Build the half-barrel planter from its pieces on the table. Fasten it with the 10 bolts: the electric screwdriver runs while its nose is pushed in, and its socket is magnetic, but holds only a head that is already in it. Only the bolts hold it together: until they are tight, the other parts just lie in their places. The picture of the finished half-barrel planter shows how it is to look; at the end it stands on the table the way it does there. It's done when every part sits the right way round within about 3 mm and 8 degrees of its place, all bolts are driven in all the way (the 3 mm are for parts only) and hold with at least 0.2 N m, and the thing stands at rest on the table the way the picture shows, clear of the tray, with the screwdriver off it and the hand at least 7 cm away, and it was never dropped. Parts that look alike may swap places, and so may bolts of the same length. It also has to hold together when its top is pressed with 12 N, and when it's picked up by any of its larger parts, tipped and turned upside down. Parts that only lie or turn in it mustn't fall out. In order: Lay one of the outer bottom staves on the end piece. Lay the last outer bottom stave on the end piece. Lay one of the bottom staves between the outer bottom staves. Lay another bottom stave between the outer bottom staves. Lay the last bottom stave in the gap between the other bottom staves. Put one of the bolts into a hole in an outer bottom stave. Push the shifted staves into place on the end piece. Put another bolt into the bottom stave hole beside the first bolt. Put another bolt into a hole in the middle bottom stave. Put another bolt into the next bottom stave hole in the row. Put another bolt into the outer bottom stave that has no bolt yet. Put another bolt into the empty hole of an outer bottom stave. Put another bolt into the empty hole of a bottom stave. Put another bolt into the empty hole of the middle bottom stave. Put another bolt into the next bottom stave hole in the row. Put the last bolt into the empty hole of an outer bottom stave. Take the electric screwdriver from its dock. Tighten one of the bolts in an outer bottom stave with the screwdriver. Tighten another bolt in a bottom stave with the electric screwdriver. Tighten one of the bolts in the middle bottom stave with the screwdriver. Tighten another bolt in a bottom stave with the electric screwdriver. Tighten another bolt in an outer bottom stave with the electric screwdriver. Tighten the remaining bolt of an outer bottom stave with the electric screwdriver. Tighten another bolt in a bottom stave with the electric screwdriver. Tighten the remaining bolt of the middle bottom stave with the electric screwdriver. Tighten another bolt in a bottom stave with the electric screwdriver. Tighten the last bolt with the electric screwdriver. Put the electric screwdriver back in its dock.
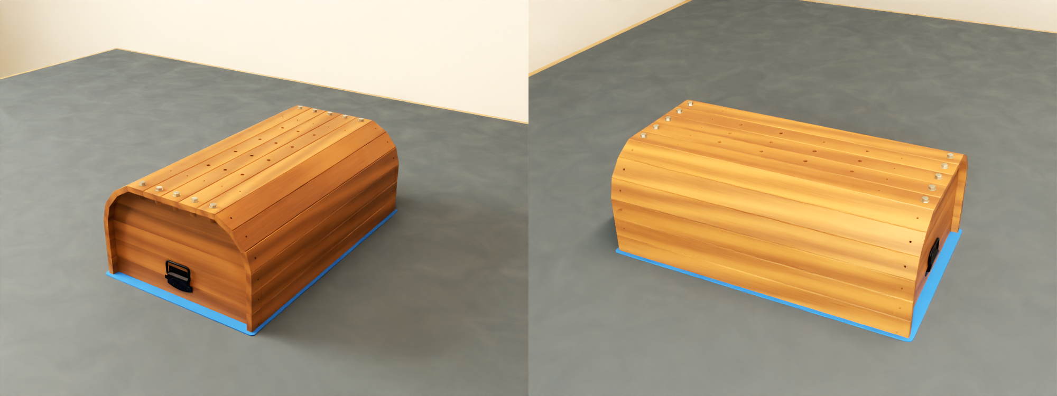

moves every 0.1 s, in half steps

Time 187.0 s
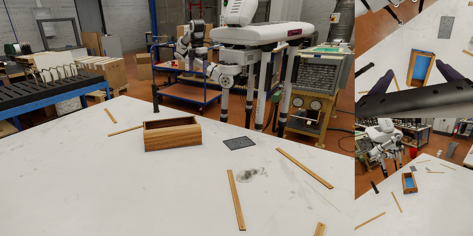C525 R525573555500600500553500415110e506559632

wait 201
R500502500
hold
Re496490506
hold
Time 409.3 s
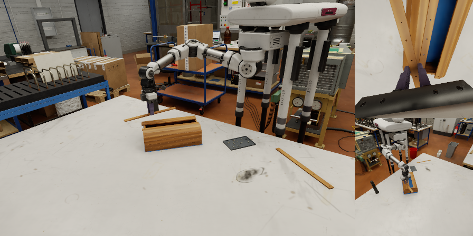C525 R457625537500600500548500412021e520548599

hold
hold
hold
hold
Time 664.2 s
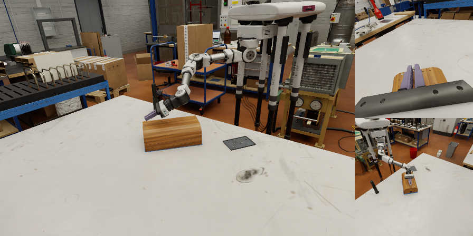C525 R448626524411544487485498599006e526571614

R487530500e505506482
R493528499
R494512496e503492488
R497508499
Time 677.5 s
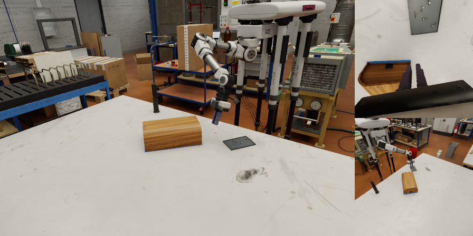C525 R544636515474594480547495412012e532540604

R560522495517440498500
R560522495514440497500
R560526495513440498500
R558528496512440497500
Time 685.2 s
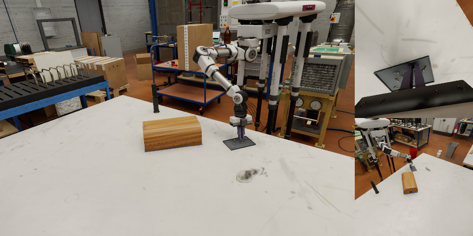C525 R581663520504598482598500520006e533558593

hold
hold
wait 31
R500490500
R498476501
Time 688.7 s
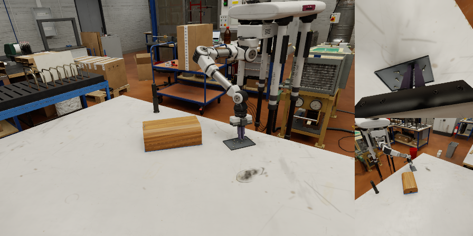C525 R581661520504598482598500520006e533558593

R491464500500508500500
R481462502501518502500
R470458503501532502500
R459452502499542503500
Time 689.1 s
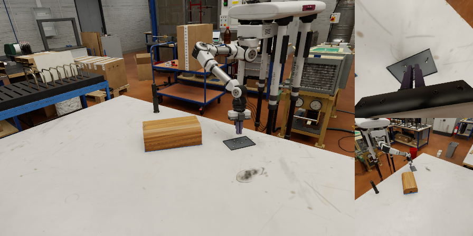C525 R576653520500598481600501504006e533552596

R448452503499552503500
R444456503496558502500
R439462503495562503500
R440466505493562503500
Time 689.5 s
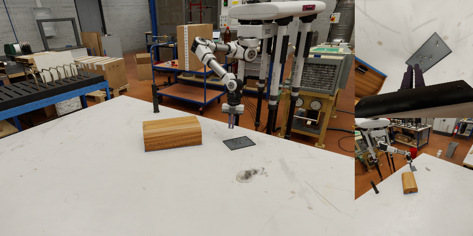C525 R564644521490598481593502463006e532546602

R440466505493560503500
R440468505492560502500
R437472504490560503500
R439474503487560504500
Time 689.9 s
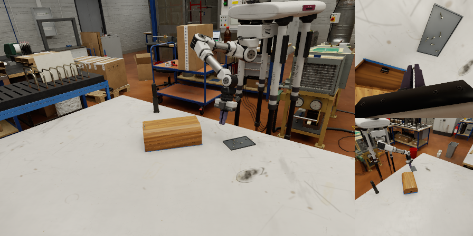C525 R552638521480596481569500427006e531541606

R440474505484560503500
R440476505483560502500
R440478505483558502500
R440478505482558504500
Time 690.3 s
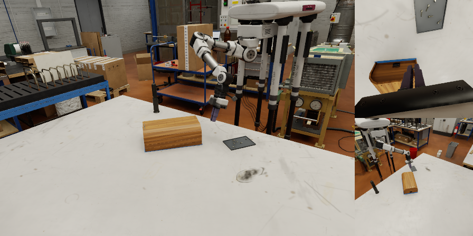C525 R539633522470593480533490406006e530539611

R442478504480558505500
R440480505479558503500
R438482506477558502500
R439482503474556501500
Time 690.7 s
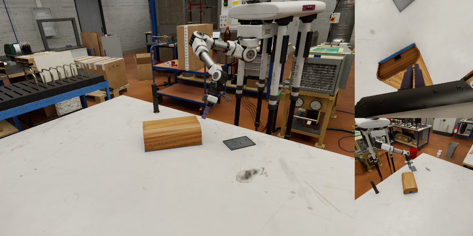C525 R527629522460589480493475403006e530539614

R439482503474556501500
R440484505472556502500
R443484506470554503500
R442484504469552504500
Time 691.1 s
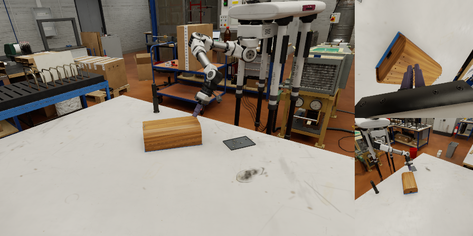C525 R514625523451585480458457420006e529540617

R440486505469552504500
R440488505469552504500
R440488505466552503500
R440488505466550503500
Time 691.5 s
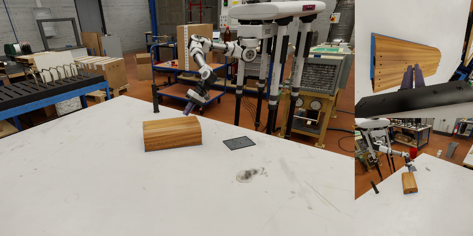C525 R502623524442579481435441453006e527544619

R439490507464550504500
R440490505462548505500
R440490505460546504500
R442492504458546505500
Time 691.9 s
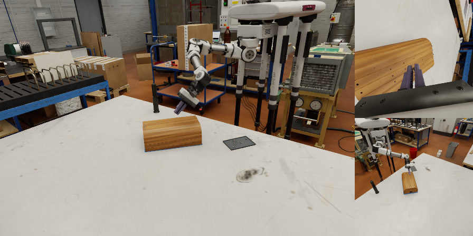C525 R489620525434572482427432495006e526549622

R441494506458546505500
R443494506458544505500
R443494506458542505500
R442496504456542506500
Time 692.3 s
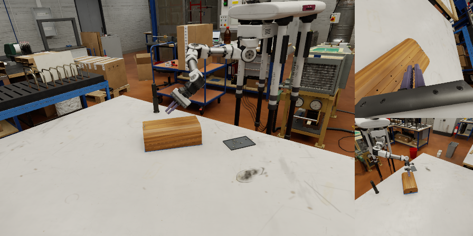C525 R477619527426565483434435538006e524556624

R440498505453542505500
R441500506452540506500
R442500508452538506500
R443500506452536506500
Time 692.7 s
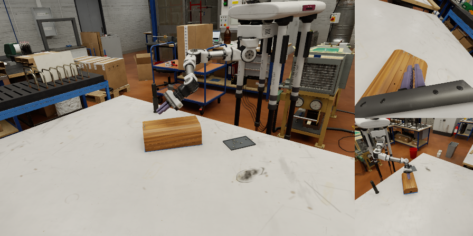C525 R465619528419557485452452574006e524565625

R443504506450536507500
R442508504450534507500e504540494
R446516504453532508500e502518486
R451522504456528506500e502500481
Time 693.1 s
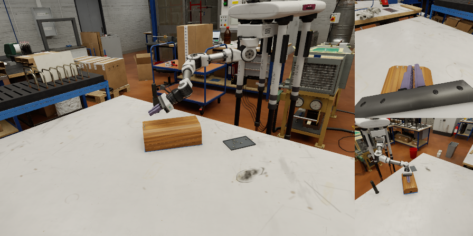C525 R453621529413548486474480595006e524573623

R460528504464522504500e502500481
R466522503470516503500e503496483
R476528501479510503500e502498481
R482530500487506502500e503494479
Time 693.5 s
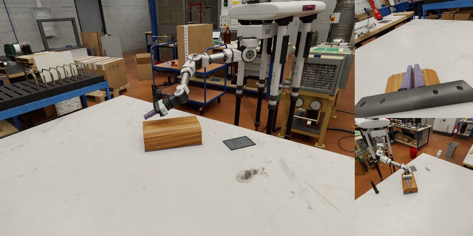C525 R447627530411543487485499599006e525572619

R488526499
R493516499
R497514499e502502490
R497506499
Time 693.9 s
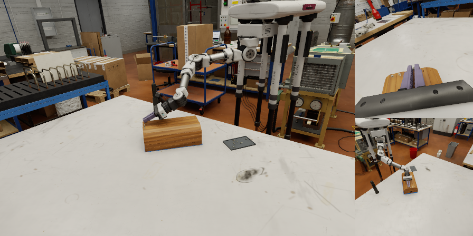C525 R445630529411544487485500599006e525573617

hold
hold
hold
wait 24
R500504500
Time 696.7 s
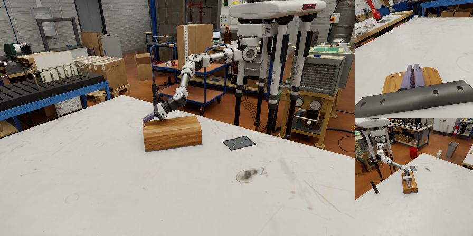C525 R445631529411544487485500599006e525572616

R500506500e501492493
R500508500
R500504500e500486491
R500506500
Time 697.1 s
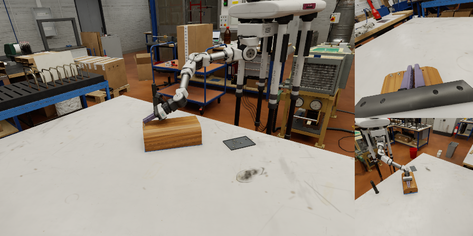C525 R445632530411544487485500599006e526571615

R500504500
hold
hold
hold
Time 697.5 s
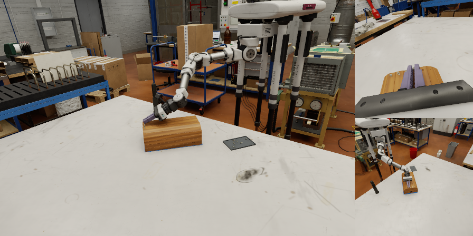C525 R445632530411544487485500599006e525570615

hold
hold
hold
hold
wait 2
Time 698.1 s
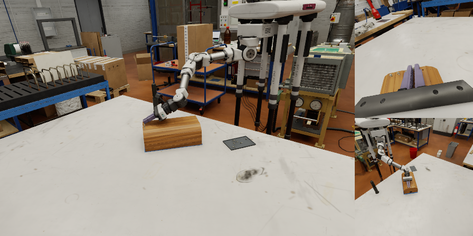C525 R445632530411544487485500599006e525570615

hold
hold
hold
hold
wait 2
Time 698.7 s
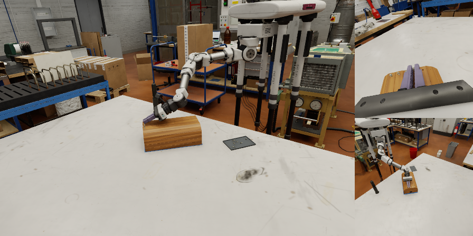C525 R445632530411544487485500599006e525570615

hold
hold
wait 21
R500500500500500500515
R500500500500500500506
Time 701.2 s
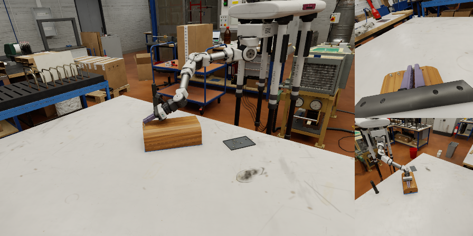C525 R445632530411544487485500599006e525570615

hold
hold
hold
hold
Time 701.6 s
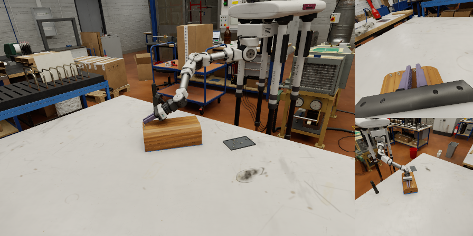C525 R445632530411544487485500599012e525570615

R500498500
R507486501
R516472501502500499500
R533460499506498495500
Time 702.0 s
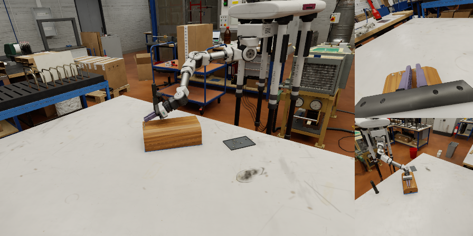C525 R448629530411544487485499599012e525569616

R550456498511496490500
R573464495516494483500e499444512
R593474495521492479500
R607484492524490477500
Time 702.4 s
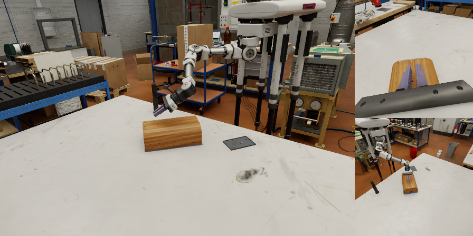C525 R464622529418556489479489597012e525558618

R613494494525488474500
R616502492526486472500
R617508494524486473500
R617514494524484473500e507478483
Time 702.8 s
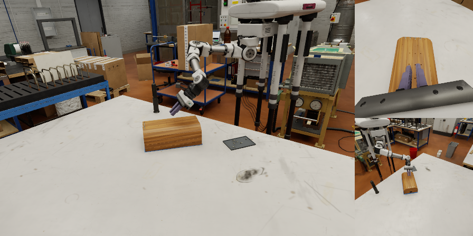C525 R487622528430571493467477592012e526552618

R617518494524484473500
R617518494522484472500
R617520494522484472500
R616524492520482472500
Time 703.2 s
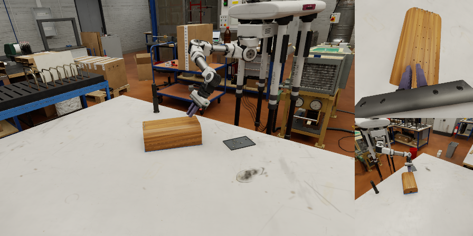C525 R511626527446584497452471583012e527550614

R616526492519482471500
R617528494517482472500
R615528495517480472500
R615532495516480472500
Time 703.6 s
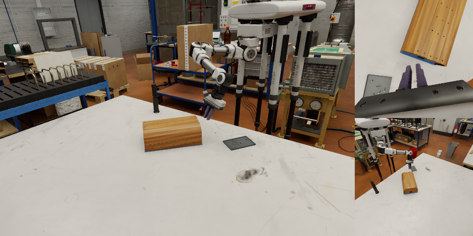C525 R534632525463593502435473571012e528553607

R613534494516480472500
R613536494513480472500
R610536493513480472500
R608542494511482472500
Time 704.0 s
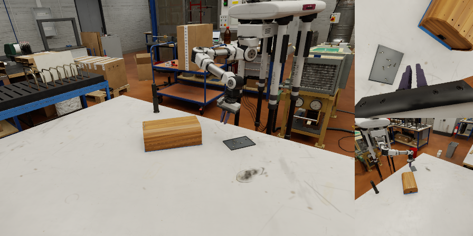C525 R557639524481598507421480558012e530559600

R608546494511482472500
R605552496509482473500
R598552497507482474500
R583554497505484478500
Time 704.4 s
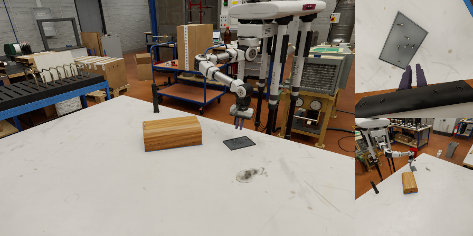C525 R578650523498599512412492547012e534569592

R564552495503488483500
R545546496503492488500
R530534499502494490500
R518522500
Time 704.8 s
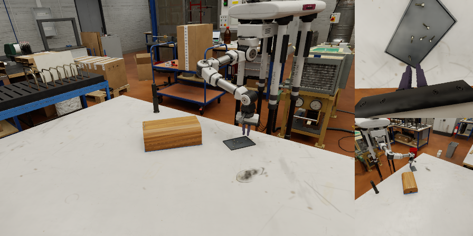C525 R587658523506599514409499542012e537577588

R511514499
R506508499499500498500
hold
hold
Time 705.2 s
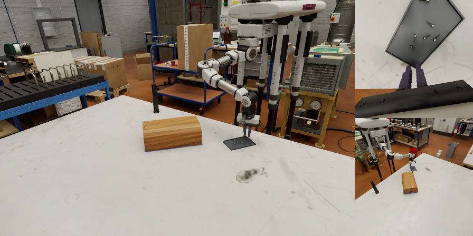C525 R588660523506599514409500541012e537579588

R500500500
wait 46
R500498500500496500500
R497494499500490500500
R492488497498482501500
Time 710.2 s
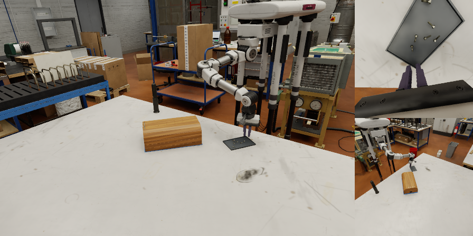C525 R588659522506599514407500537012e537578588

R487486495498472501500
R481486494496462502500
R476486492496452502500
R473488491496444502500
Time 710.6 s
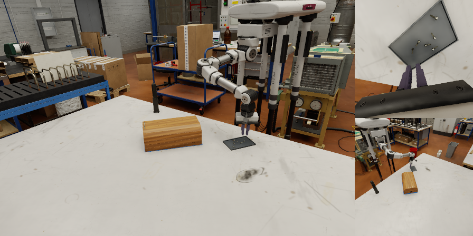C525 R584656521501599513400500509012e537575587

R471492490498442501500
R471494490498440501500
R472496489499440503500
R473498491501442502500
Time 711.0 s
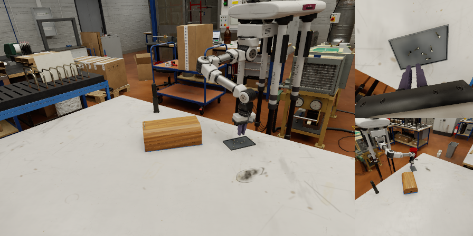C525 R578655518495599511406499467012e537572587

R473502491501442502500
R472504489502442504500
R472504489502440504500
R475504490504442503500
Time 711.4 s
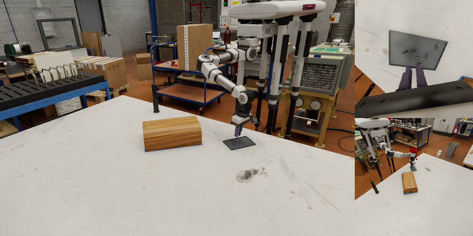C525 R573656516489599509428498431012e537569586

R473508491504446503500
R476510492504452503500
R480510492504458503500
R485510496504468503500
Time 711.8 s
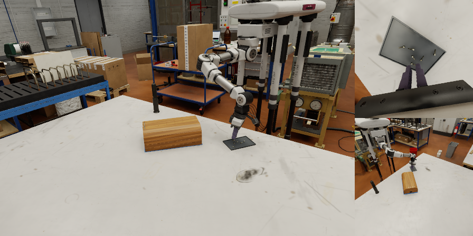C525 R569658515484598507454499411012e537568586

R489512496504478503500
R492512497503484501500
R496508497501490502500
R497504499500494500500
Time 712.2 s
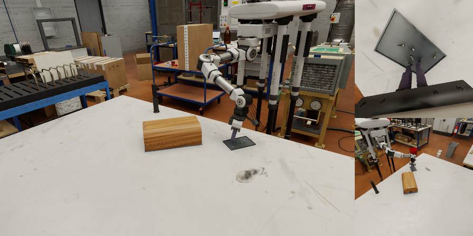C525 R567660514482598507463500407012e538568585

R497502499
hold
R500502500
hold
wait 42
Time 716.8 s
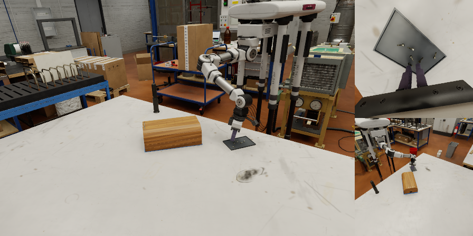C525 R567660514483598507464500407012e538569585

R505500497
R517502494
R528504489
R533506486
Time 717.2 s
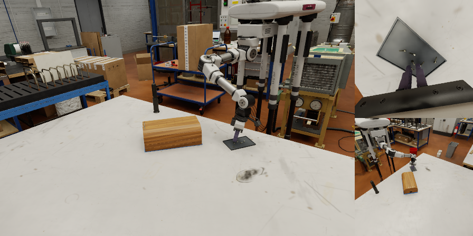C525 R571661513483598507464500407012e539569583

R528506489
R515508495
R505510497
R500508500
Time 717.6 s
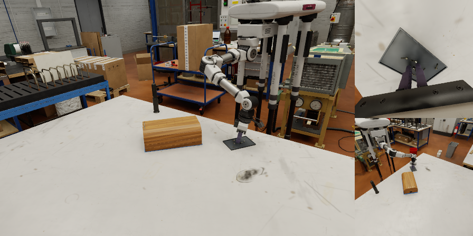C525 R574662511483598507464500407012e541571580

R500506500
hold
hold
R500500500500498500488
hold
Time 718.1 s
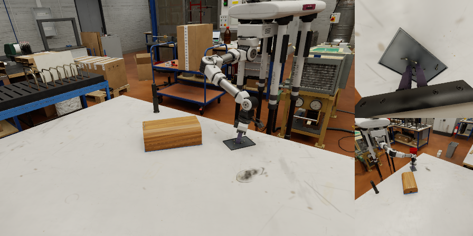C525 R574663511482598507465500406012e541571580

hold
hold
hold
hold
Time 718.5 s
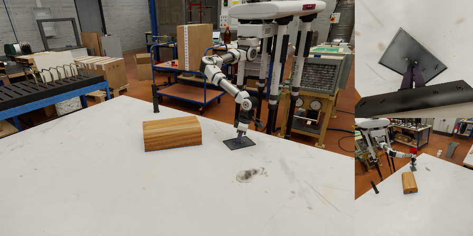C525 R574663511482598507465500406006e541571580

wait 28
R500494500
R498480501501502502500
R492464502499506503500
R479452503496512506500e487476515
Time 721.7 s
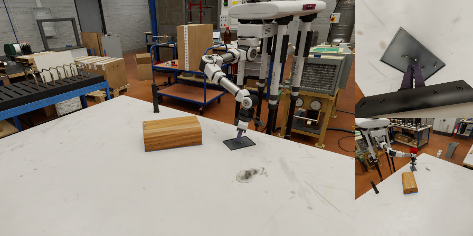C525 R573659512482598507463500407006e541568580

R462446505493520508500
R442440508489532514500
R424434513486542518500
R412438516481548520500
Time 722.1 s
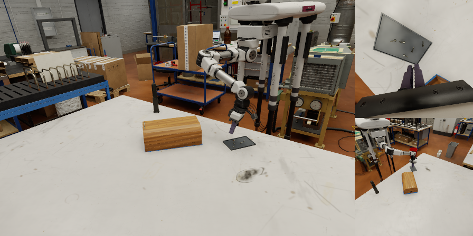C525 R562647513474596504445489417006e537561587

R403444516479552521500
R400450518475554521500
R400454518473554522500
R402458519470552521500
